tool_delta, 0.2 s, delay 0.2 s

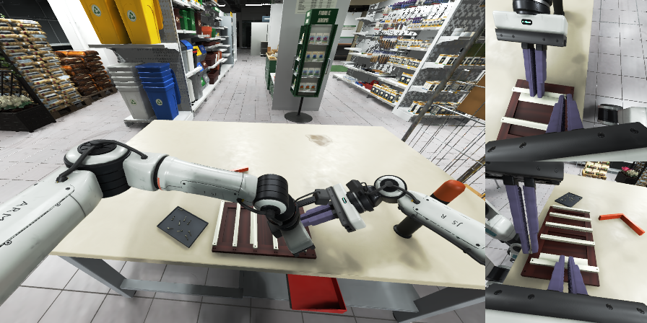R 190 487 301, -75 66 5, 6 0 100, 9. L 170 463 221, 45 89 8, 22 -3 -98, 6. Base. Head 4 38. Camera 525, 0 61 79, 100 0 0

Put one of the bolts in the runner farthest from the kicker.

R497499503500499500501 L498503516501503503494 B500500500
